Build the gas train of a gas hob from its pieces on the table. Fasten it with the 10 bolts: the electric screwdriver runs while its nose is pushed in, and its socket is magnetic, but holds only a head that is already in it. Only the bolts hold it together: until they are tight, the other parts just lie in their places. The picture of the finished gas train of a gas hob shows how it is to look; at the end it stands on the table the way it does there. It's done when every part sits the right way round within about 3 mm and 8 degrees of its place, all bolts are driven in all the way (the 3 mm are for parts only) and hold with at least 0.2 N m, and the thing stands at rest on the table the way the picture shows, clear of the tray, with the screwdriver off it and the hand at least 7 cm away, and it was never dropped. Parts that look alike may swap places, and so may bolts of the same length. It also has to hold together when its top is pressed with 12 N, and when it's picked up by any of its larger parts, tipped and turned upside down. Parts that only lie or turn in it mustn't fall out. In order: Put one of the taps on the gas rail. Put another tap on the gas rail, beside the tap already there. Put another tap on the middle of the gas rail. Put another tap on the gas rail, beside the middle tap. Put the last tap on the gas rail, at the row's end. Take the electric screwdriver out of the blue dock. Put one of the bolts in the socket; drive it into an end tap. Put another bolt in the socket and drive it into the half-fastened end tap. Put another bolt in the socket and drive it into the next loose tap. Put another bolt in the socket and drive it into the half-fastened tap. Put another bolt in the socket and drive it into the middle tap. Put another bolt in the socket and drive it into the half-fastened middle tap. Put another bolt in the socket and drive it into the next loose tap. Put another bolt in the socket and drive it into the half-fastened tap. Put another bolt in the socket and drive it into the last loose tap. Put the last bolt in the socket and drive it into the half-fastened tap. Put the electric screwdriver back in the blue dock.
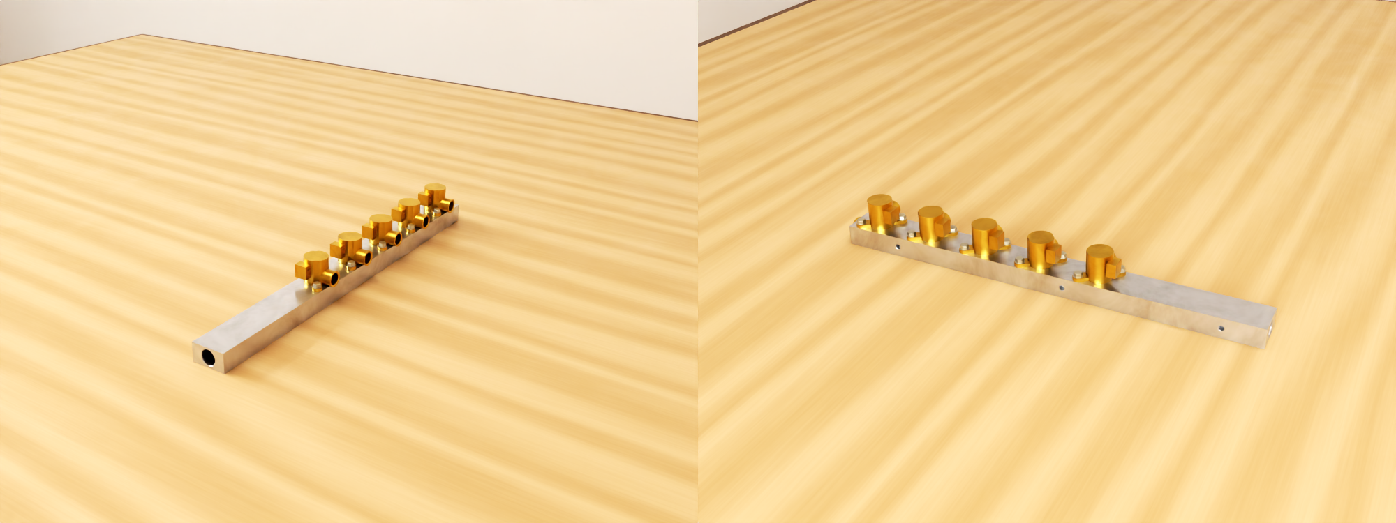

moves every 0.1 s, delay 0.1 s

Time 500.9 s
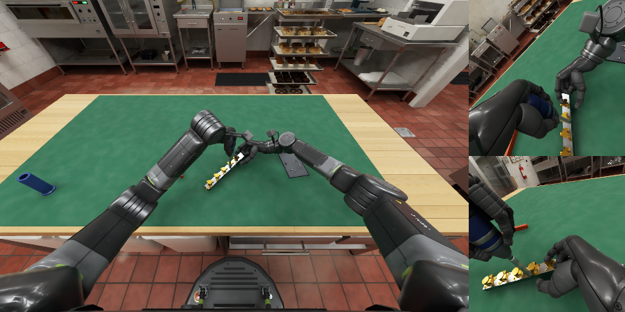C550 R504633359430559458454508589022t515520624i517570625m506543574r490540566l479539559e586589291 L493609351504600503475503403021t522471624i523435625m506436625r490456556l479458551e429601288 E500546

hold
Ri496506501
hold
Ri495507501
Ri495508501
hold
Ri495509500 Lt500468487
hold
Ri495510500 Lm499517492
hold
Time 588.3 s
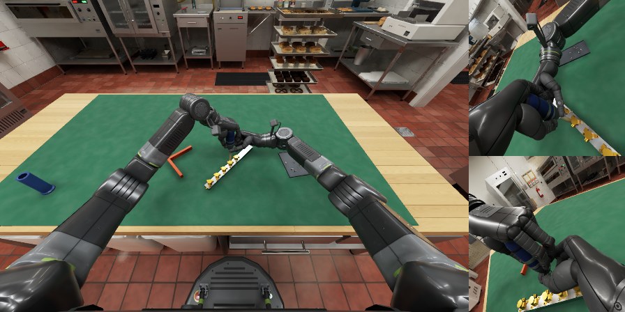C550 R494616359419532451449501586006t515532624i516560625m507545562r490543556l478542551e578593292 L493608360502600502414502450025t516474624i524434625m507435625r490457556l478458550e424590295 E500546

hold
R501499500t504530487 L499511499
R501499500 L499511499
hold
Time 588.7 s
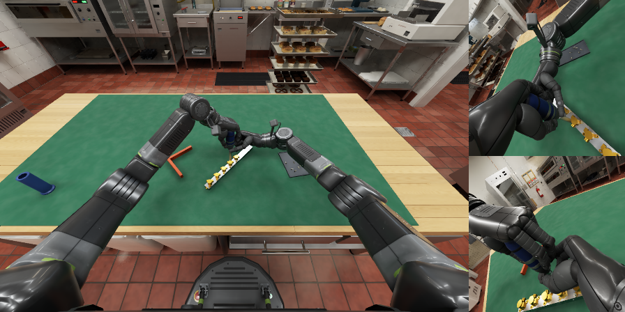C550 R494616359419532451449501586006t515532624i516560625m507545562r490543556l478542551e578593292 L493609360501600502414502450025t517474624i523434625m507435625r490457556l478458550e424590295 E500546

R501499500
hold
L498511498
R500499500
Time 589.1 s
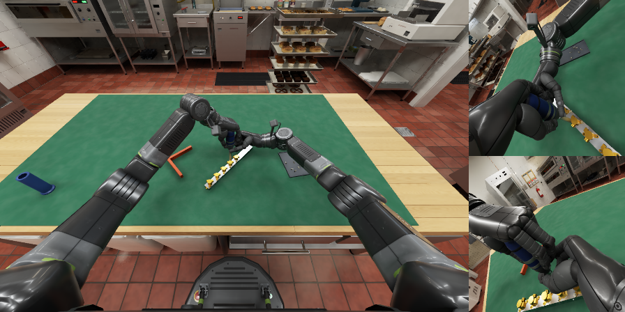C550 R494616359419532451449501586005t515532624i516560625m507545562r490543556l478542551e578593292 L493609360501600502414502450025t517474624i523434625m507435625r490457556l478458550e425590295 E500546

L499511498
hold
hold
L499511499
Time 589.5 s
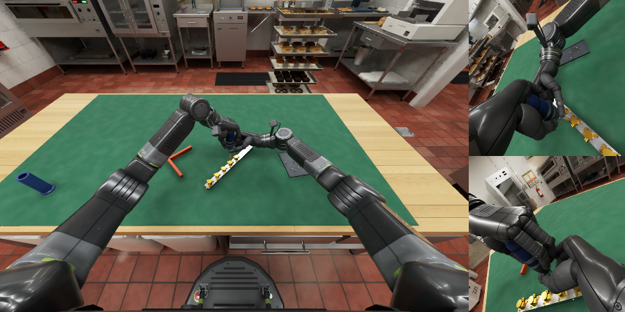C550 R493616359419532451449501586005t515532624i516560625m507545562r490543556l478542551e578593292 L493609360501600502414502450025t517474624i523434625m506435625r490457556l478458550e424590295 E500546

hold
L499511499
R500499500
L499511498
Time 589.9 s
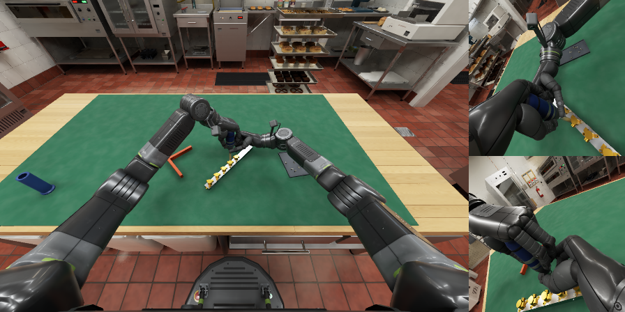C550 R493616359419532451449501586005t515532624i516560625m507545562r490543556l478542551e578593292 L493609360501600502414502450025t517474624i523434625m506435625r490457556l478458550e424590295 E500546

hold
Lm499514494
L499512498
hold
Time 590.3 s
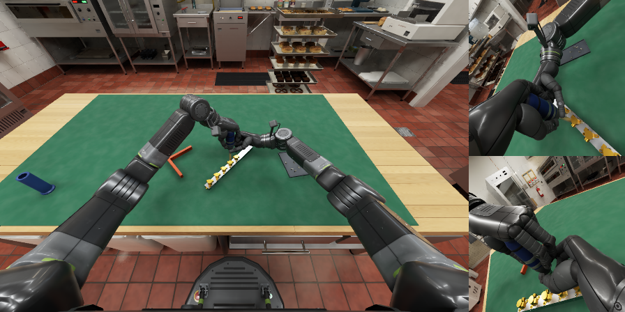C550 R493616359419532451448501586005t514533623i516559625m507545562r490543556l478542551e577593292 L493609360502600502414502449025t519474624i523433625m506436625r490457556l478458550e424590295 E500546

Rt506529487
hold
hold
hold
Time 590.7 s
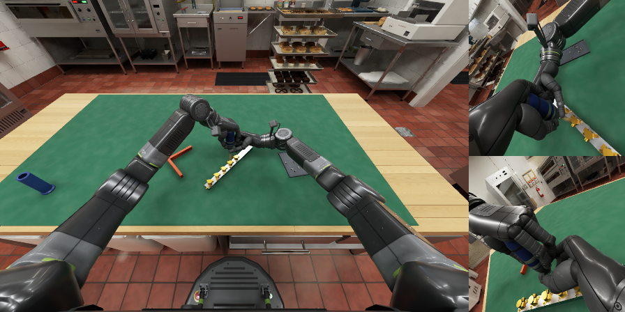C550 R493616359419532451448501586004t515533623i516559625m507545562r490543556l478542551e577593292 L493609360502600502414502450025t519474624i523433625m505436625r490457556l478458550e424590295 E500546

hold
hold
hold
hold
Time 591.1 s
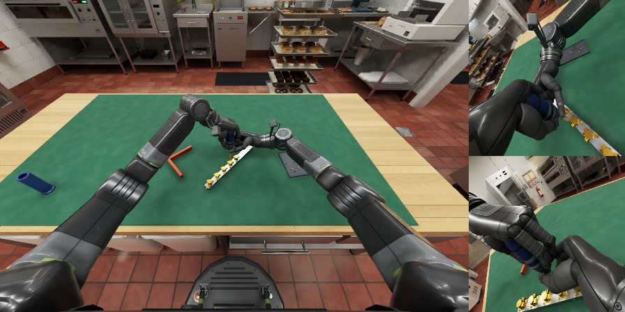C550 R493616359419532451448501586004t515533623i516559625m507545562r490543556l478542551e577593292 L493609360502600502414502450025t519474624i523433625m505436625r490457556l478458550e424590295 E500546

hold
hold
hold
hold
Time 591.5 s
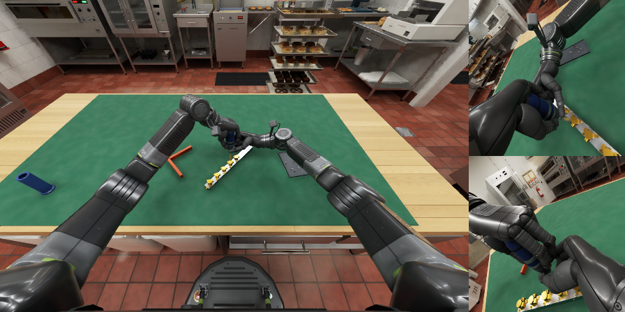C550 R493617359419532451448501586004t515533623i516559625m507545562r490543556l478542551e577593292 L493609360502600502414502450025t519474624i523433625m505436625r490457556l478458550e424590295 E500546

hold
hold
hold
hold
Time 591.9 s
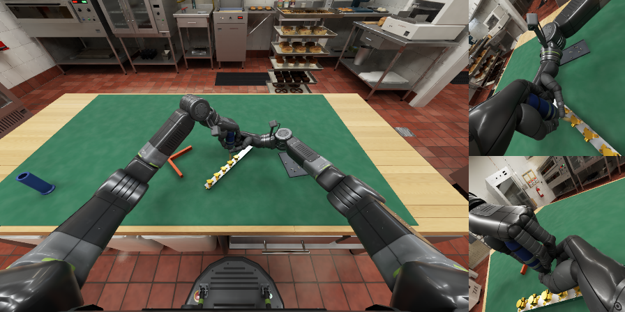C550 R493617359419532451448501586004t515533623i516559625m507545562r490543556l478542551e577593292 L493609360502600502414502450025t519474624i523433625m505436625r490457556l478458550e424590295 E500546

R502498501
hold
hold
hold
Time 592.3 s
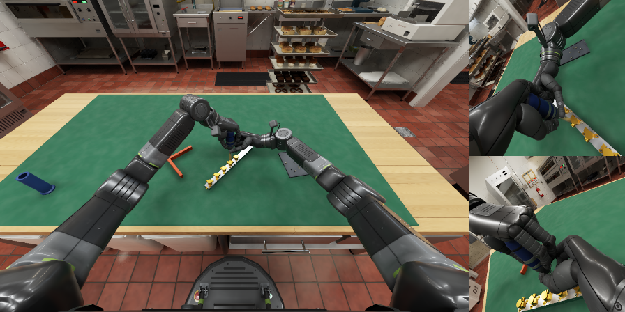C550 R493617359419532451448501586004t515533623i516559625m507545562r490543556l478542551e577593292 L493609360502600502414502450025t519474624i523433625m505436625r490457556l478458550e424590295 E500546

Rt506529487
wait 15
R502496501 L499506499
R502495501 L499499499
R502494501t507529487 L499497499
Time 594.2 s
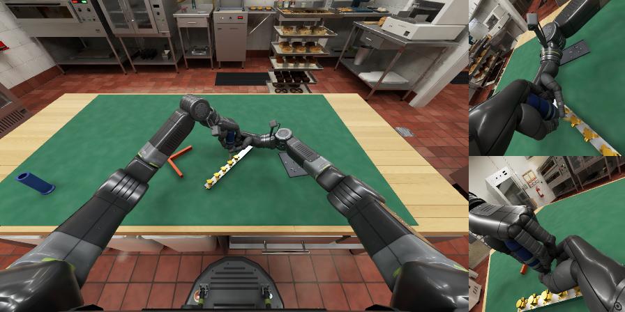C550 R493616359419532451448501586004t515533623i516559625m507545562r490543556l478542551e578593292 L493609360501600502414502450025t519474624i523433625m505436625r490457556l478458550e425590295 E500546

Rt506529487
hold
Rt505525490i505474488 L499500498
Rt502511497i501488496
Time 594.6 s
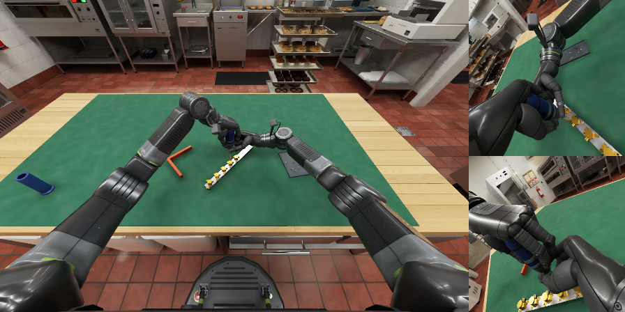C550 R493615358419532451448501586004t516533623i516559625m507545562r490543556l478542551e578593291 L493608359501600501414502450025t519474624i523433625m505436625r490457556l478458550e424589295 E500546

Rt501500500i501500500
Rt501499500i501501500
Rt501499500i501501500
Rt501499499i500501499
